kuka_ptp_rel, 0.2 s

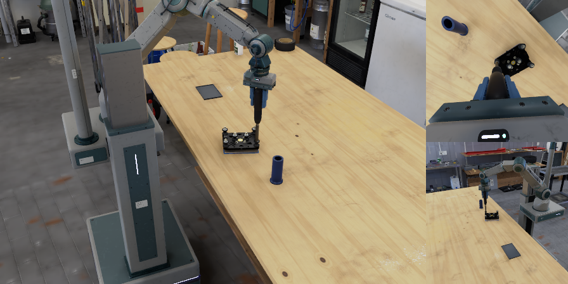R joints 89 41 -48 88 32 65 84, -220 -479 219, 0 0 -100, 73 68 0, 35. Torso joints 496. Base. Camera -1564 210 1006, 79 -30 -54, -36 -93 -1

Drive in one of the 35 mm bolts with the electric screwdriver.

GRIP(24.6)
